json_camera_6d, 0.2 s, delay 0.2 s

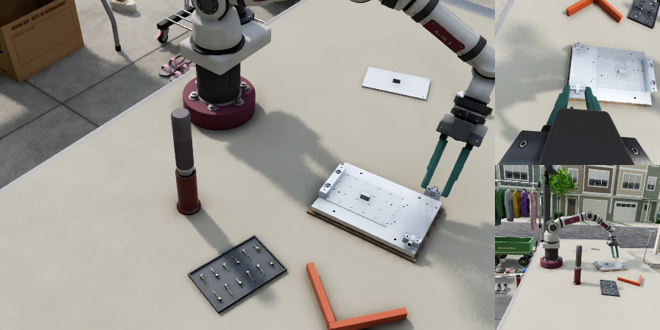R 361 41 1068, -34 92 22, -84 -40 37, 29. Camera 821, 1 -72 -69
{"arm": {"position": [0.361, 0.041, 1.068], "rotation": [-0.424, 0.060, -0.904, -0.841, -0.396, 0.368], "gripper": 0.029}}

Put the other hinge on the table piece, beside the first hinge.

{"arm": {"position": [0.364, 0.057, 1.076], "rotation": [-0.445, 0.041, -0.895, -0.835, -0.380, 0.398], "gripper": 0.000}}
